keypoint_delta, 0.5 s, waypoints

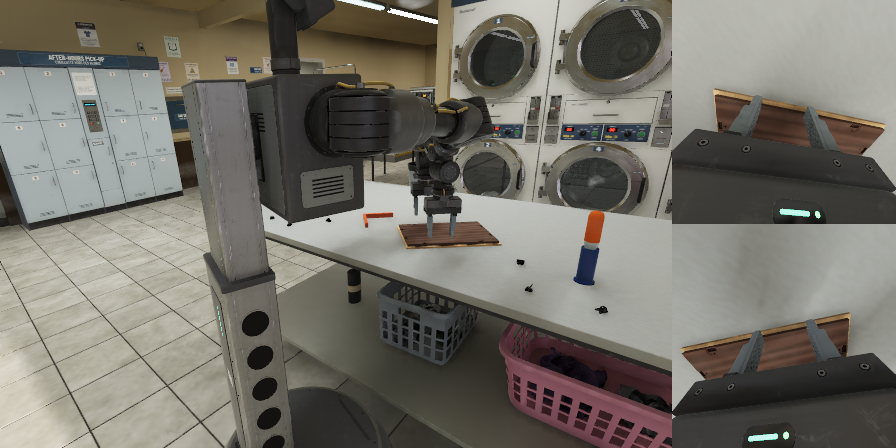R 326 431 1112, -1 100 0, -100 -1 1, 60. L 334 435 1364, 0 100 0, 100 0 -2, 60. Base. Camera 492, -2 32 95, 100 5 0

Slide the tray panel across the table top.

R501534501 L497531501 B500500501
